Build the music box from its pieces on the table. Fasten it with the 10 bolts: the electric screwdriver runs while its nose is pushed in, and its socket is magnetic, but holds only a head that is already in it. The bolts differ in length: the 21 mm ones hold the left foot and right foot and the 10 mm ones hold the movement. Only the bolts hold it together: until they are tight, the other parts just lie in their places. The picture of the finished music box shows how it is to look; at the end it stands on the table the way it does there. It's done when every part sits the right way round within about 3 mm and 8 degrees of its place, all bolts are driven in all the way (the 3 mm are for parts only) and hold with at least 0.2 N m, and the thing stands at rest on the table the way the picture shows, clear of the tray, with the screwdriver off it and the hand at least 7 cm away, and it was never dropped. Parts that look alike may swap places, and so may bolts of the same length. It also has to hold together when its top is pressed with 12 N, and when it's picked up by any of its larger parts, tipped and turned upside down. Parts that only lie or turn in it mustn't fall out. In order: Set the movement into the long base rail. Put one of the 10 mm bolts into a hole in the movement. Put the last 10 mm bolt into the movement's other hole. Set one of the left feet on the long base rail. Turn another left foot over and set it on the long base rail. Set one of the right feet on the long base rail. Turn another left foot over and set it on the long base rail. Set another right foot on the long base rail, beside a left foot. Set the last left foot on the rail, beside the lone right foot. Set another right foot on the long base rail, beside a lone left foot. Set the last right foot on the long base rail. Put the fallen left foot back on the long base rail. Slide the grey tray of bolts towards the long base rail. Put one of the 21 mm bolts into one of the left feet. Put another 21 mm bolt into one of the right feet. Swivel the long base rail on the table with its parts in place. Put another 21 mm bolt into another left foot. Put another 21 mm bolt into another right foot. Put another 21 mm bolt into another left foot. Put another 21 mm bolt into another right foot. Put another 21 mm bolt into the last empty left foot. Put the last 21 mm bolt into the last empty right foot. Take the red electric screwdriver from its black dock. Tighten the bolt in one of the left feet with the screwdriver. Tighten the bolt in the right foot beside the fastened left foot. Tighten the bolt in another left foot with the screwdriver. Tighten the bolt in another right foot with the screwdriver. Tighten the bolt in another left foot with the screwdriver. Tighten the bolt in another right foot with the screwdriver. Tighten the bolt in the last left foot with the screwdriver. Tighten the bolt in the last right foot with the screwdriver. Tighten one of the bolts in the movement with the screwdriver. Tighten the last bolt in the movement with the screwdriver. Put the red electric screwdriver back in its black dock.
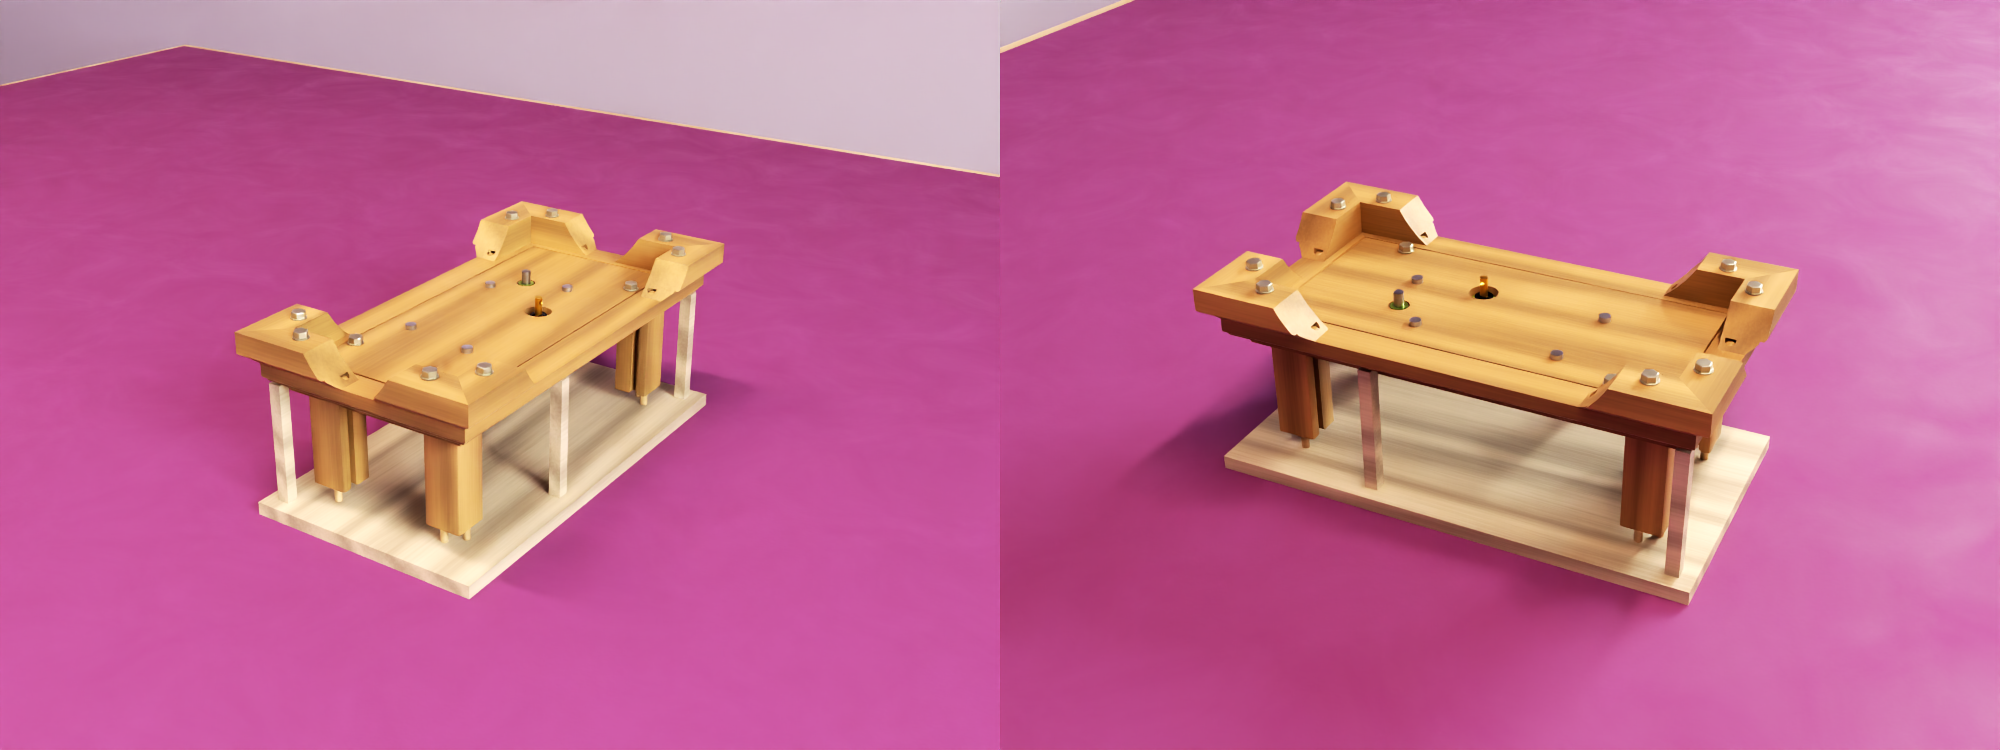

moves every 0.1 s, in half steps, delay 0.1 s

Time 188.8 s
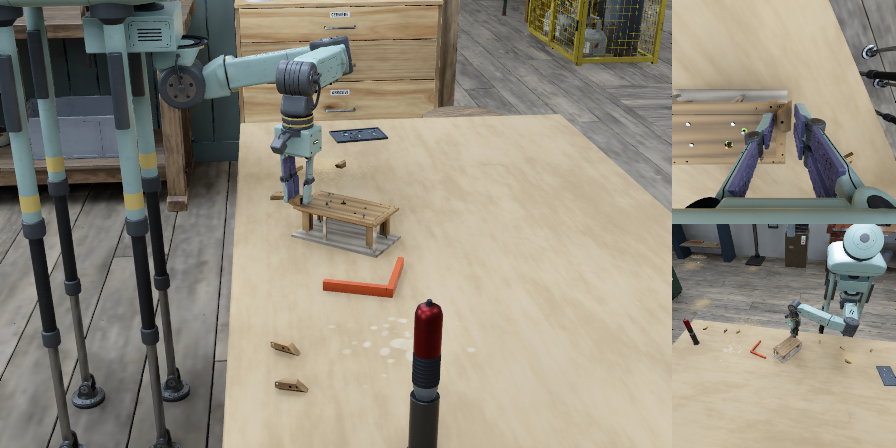C524 R479668658500600501414499551025e496617746

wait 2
R500496500
R500486500
R500476500e499496498
R500472500
R502476500
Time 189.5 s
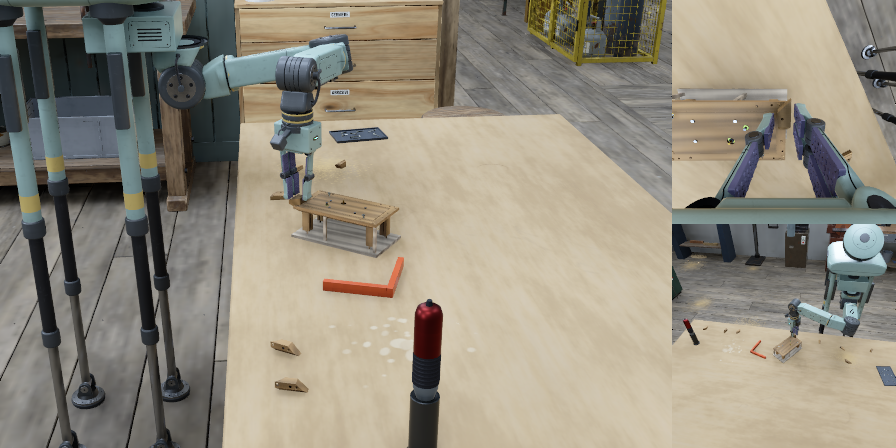C524 R479664658500600501414499551025e496616745

R500486498
R500496500
R500500500
hold
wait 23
R500490502500498500500
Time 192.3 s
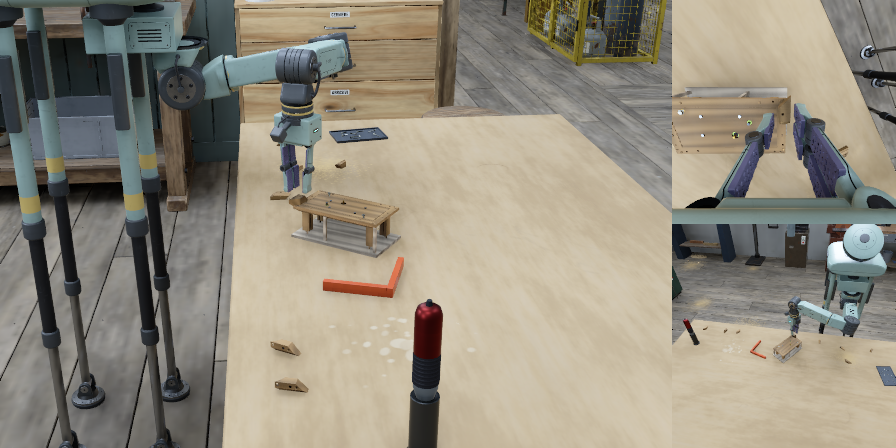C524 R479662658500600501414499551025e496615745

R500478508500494500505
R505476530500472500500
R511484556500446500500
R515488572500430500500
R515490578500424500500
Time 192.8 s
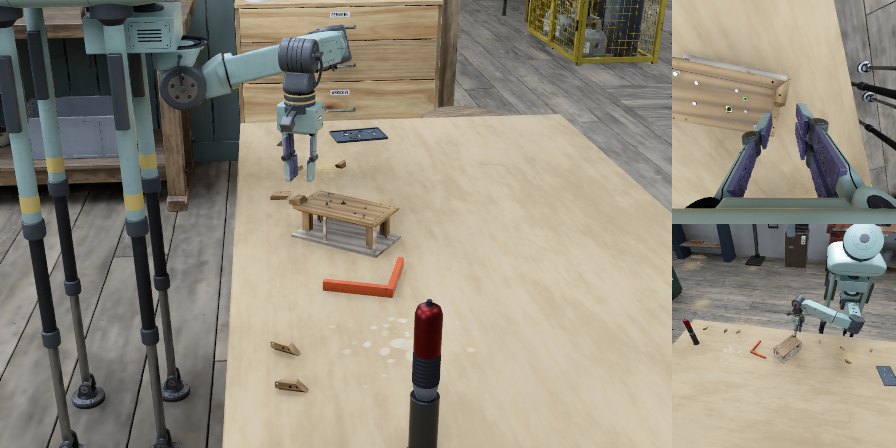C524 R481657668500600501402500521030e495610756

R515494578500424500500
R515494578500426500500
R513494578500426500500e476488580
R515496578500422500500
R516500576502424500500
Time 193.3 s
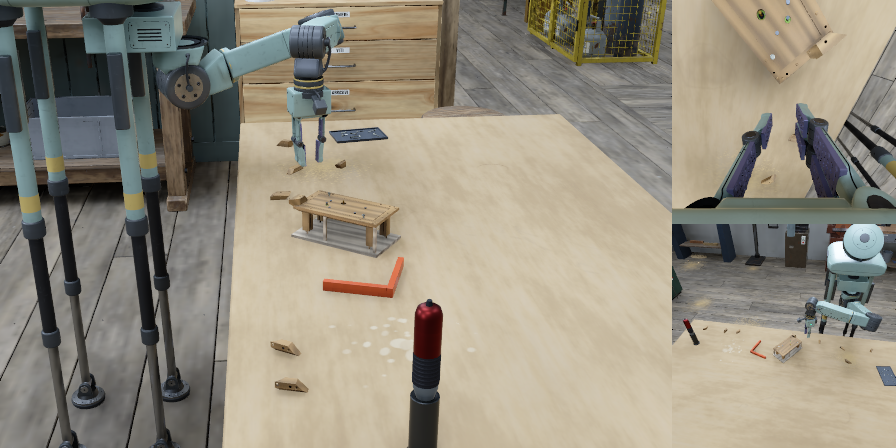C524 R485656688500600500411500454030e489607778

R518500577501424502500
R515498580500424500500
R513500580500426500500
R511504579502426500500
R515510580502424500500
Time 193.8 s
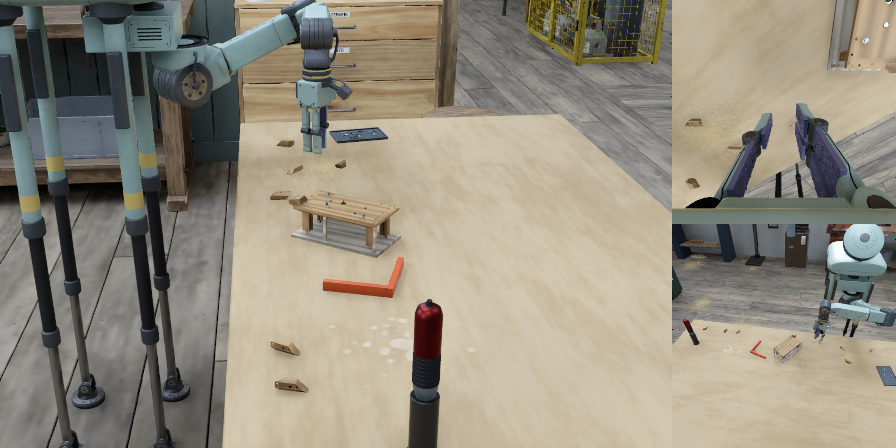C524 R489656709500600500461499408030e476602799

R514516582500424500500e440496565
R514522582500424500500
R515528580500424500500
R517532579502426500500
R517536581502426500500
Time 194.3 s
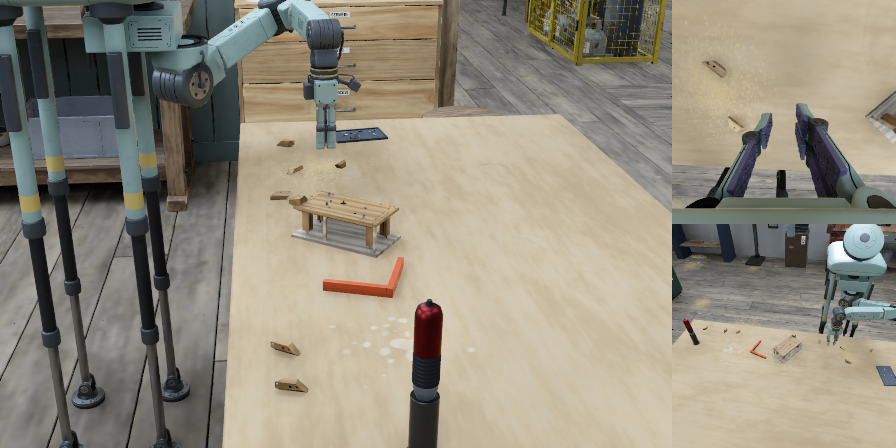C524 R493662730500600499529499404030e460601815

R513536580502426500500
R511538577502426499500
R511538571500428498500e449504530
R511532556500442500500
R508522541500460500500
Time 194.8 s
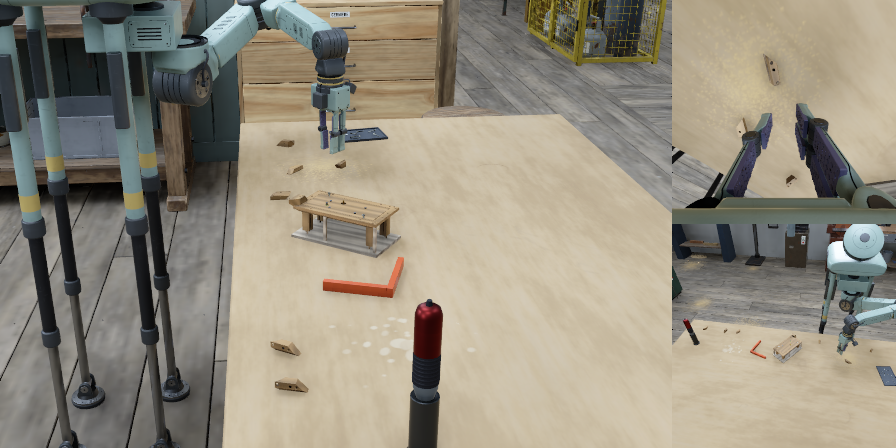C524 R496672749500600499580500439030e446602824

R506512524502478500500
hold
R501500502
hold
hold
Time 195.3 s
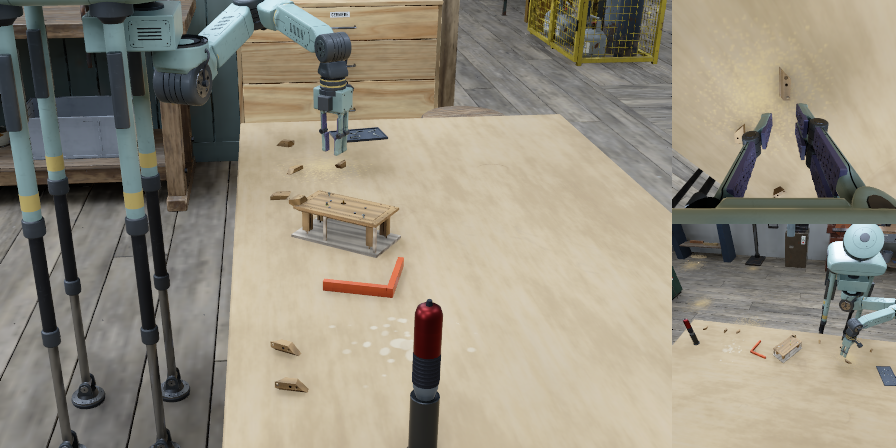C524 R497673752500600500585500447030e444601824

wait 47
R501504504
R501510511
R506516518
R508520525500498500500
R510524527
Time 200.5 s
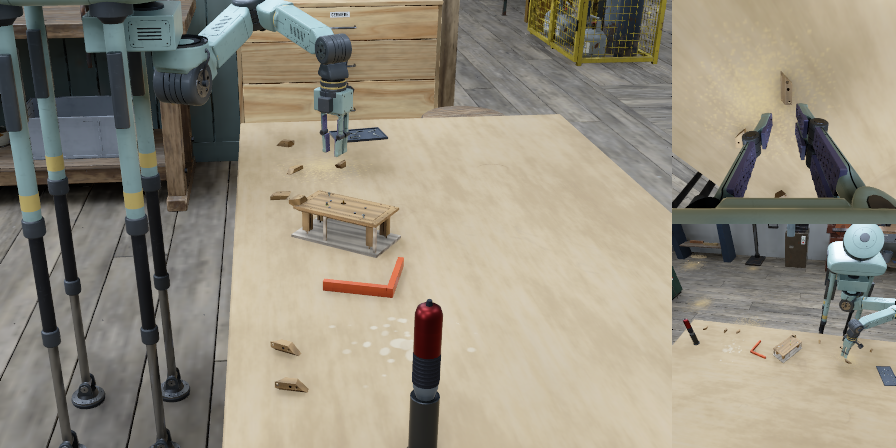C524 R498676755500600500585500447030e443603826

R507526529
R508524525
R507522520
R505518512
R501514504
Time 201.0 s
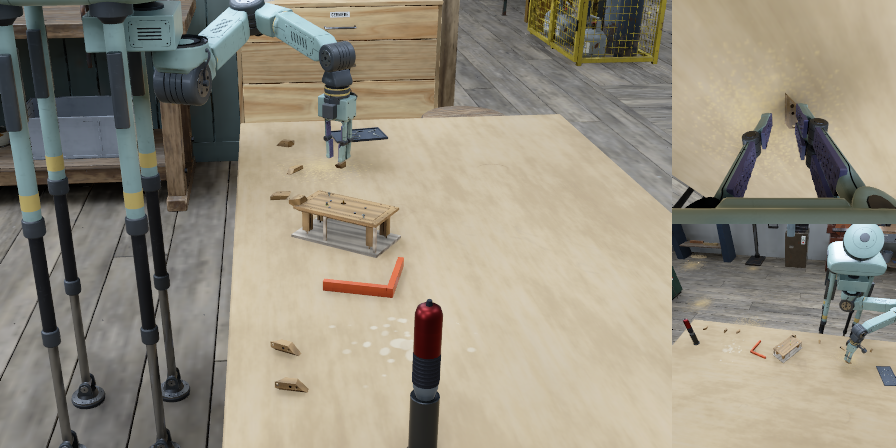C524 R500682761500600500585500448030e441606828

R500508502
hold
hold
R500504500500500500500
hold
hold
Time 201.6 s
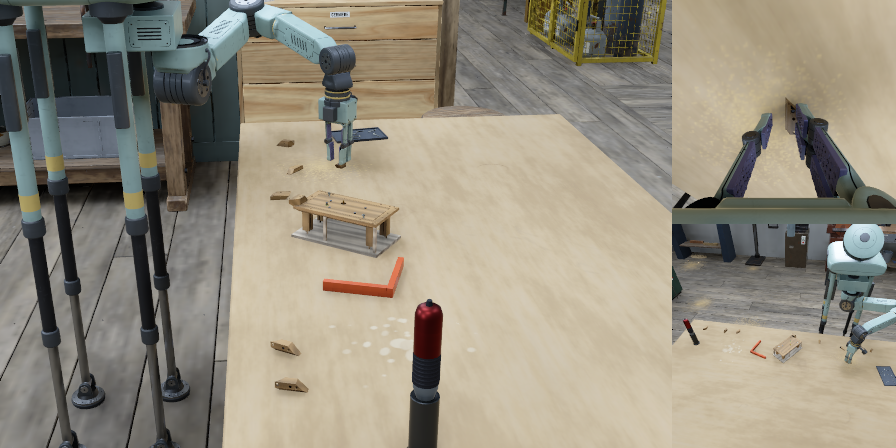C524 R500683761500600500585500448030e441607828

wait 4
R500504498
R505504495
R508504494
R508506494
R505506495
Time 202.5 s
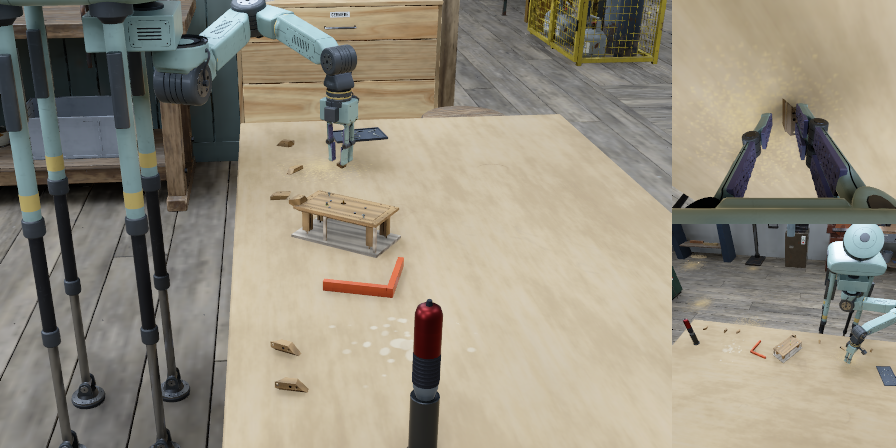C524 R502683760500600500585500448030e442607827

R503506495
R503508495
R505508497
R507506498
R507504498
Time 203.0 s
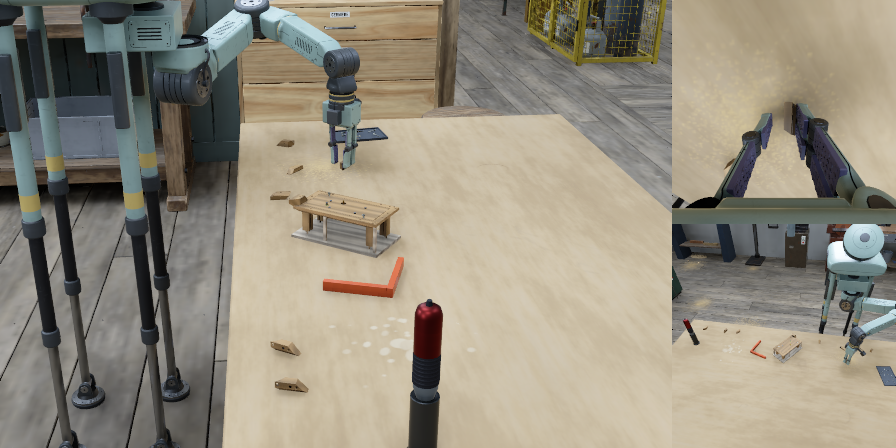C524 R503685759500600500585500448030e445608826

R505504497
R505502497
R505500495
R507494496
R507488496
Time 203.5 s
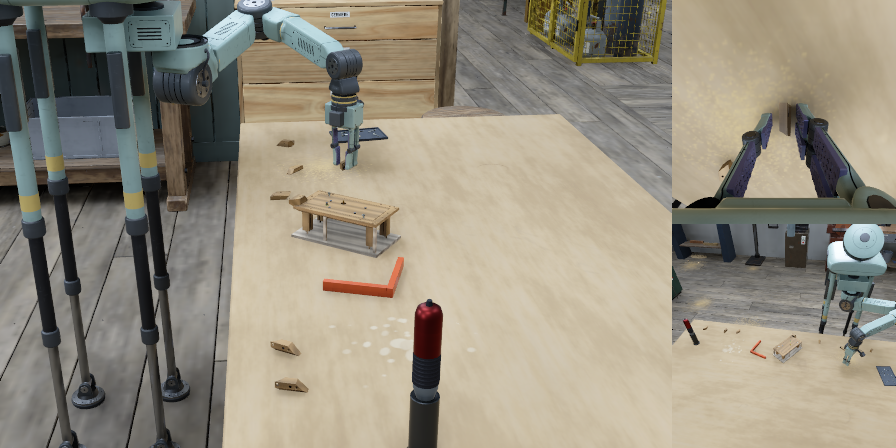C524 R505685758500600500585500448030e446608826

R505482497
R499482496
R494482492
R490486489
R494490492
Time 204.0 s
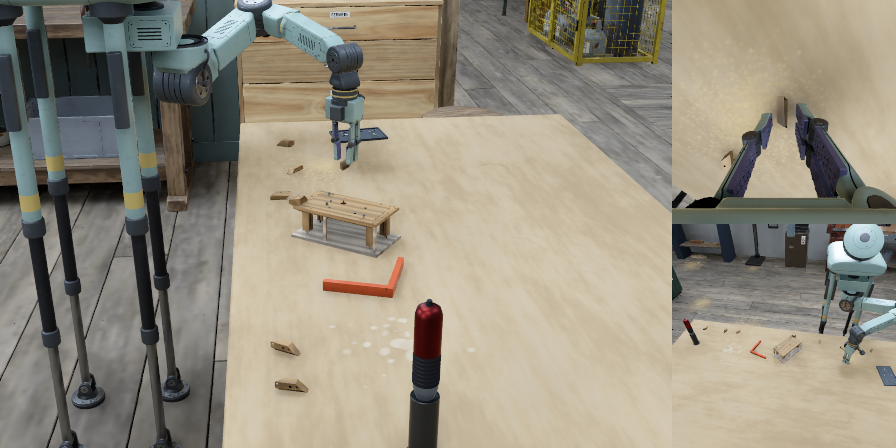C524 R504680757500600500585500448030e446605825

hold
hold
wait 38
R500502502500500500495
R500508508
R501514513
